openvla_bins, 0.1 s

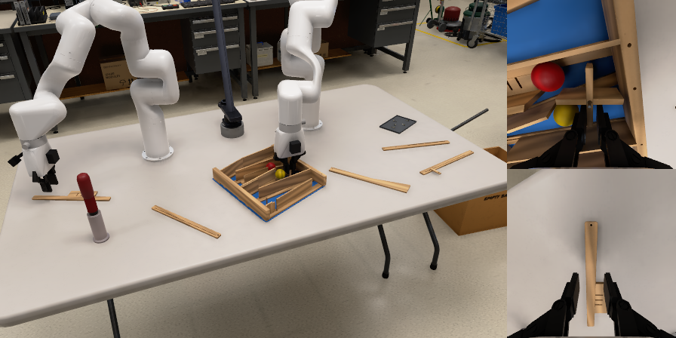R -689 44 1409, 3 84 54, 7 -54 84, 35. L 127 -12 1472, 3 84 55, 95 -20 25, 14. Camera 833, -4 -84 -53

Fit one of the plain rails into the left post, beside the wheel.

128 128 128 128 128 128 100 128 127 127 128 128 128 63
